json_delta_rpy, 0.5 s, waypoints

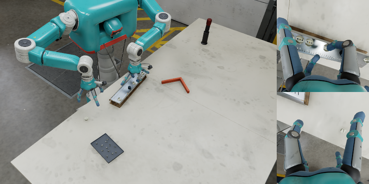R 395 -374 98, -1 0 -100, -13 -99 0, 123, tips 0 -69 124, 90 0 114, 0 68 124, -92 0 113. L 422 -78 62, 0 0 -100, 99 -12 0, 29, tips 0 21 111, 94 0 111, 0 -21 111, -93 0 112. Base. Camera 1307 -829 1091, -54 47 -70, 66 75 0

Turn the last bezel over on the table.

{"right": {"position": {"x": 29.5, "y": -45.7, "z": -30.8}, "rotation": {"roll": -0.2, "pitch": -0.2, "yaw": -34.2}, "grip": 0.96, "thumb": {"thumb_x": 0.0, "thumb_y": 0.4, "thumb_z": 0.0}, "index": {"index_x": 3.9, "index_y": 0.0, "index_z": -3.5}, "middle": {"middle_x": 0.0, "middle_y": -0.5, "middle_z": 0.0}, "ring": {"ring_x": -1.9, "ring_y": 0.0, "ring_z": -1.6}}, "left": {"position": {"x": -20.5, "y": 92.7, "z": 38.9}, "rotation": {"roll": 0.0, "pitch": 0.1, "yaw": 0.0}, "grip": 0.24, "thumb": {"thumb_x": 0.0, "thumb_y": -0.1, "thumb_z": 0.0}, "index": {"index_x": 2.0, "index_y": 0.0, "index_z": -2.0}, "middle": {"middle_x": 0.0, "middle_y": -0.9, "middle_z": 0.0}, "ring": {"ring_x": -2.9, "ring_y": 0.0, "ring_z": -2.8}}}
